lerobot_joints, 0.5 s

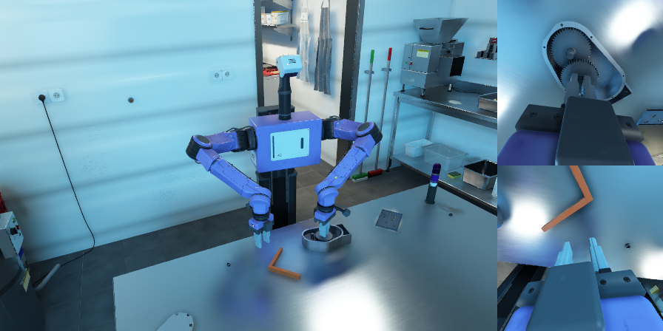R joints 115 47 46 103 -57 -74 37, 501 -249 86, -1 1 -100, 50 -87 -1, 35. L joints 105 12 55 87 -48 -74 -60, 494 26 69, -4 1 -100, -58 82 3, 11. Torso joints 717. Base. Camera 1581 -510 964, -88 18 -43, 22 97 -5
{"right_j1.pos": 114.7, "right_j2.pos": 47.4, "right_j3.pos": 46.3, "right_j4.pos": 102.7, "right_j5.pos": -56.9, "right_j6.pos": -74.2, "right_j7.pos": 36.6, "right_grip.pos": 38, "left_j1.pos": 105.4, "left_j2.pos": 11.5, "left_j3.pos": 55.4, "left_j4.pos": 86.8, "left_j5.pos": -48.5, "left_j6.pos": -73.8, "left_j7.pos": -59.6, "left_grip.pos": 12, "t1.pos": 717.0, "forward.pos": 0.0, "left.pos": 0.0, "turn_left.pos": 0.0}

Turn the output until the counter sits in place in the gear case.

{"right_j1.pos": 114.8, "right_j2.pos": 47.5, "right_j3.pos": 46.3, "right_j4.pos": 102.8, "right_j5.pos": -57.0, "right_j6.pos": -74.2, "right_j7.pos": 36.6, "right_grip.pos": 38, "left_j1.pos": 105.5, "left_j2.pos": 11.5, "left_j3.pos": 55.7, "left_j4.pos": 86.6, "left_j5.pos": -48.0, "left_j6.pos": -74.4, "left_j7.pos": -60.8, "left_grip.pos": 0, "t1.pos": 717.3, "forward.pos": 0.0, "left.pos": 0.0, "turn_left.pos": 0.0}
